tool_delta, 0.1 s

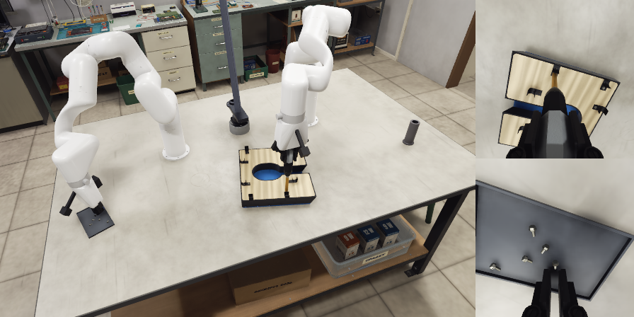R -579 887 813, 3 100 5, -84 0 55, 8. L 134 698 845, -2 100 1, -95 -1 -32, 29. Camera 923, -4 64 77, 100 6 0

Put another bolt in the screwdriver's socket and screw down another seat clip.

R501501504500500500501 L499499505500500500472
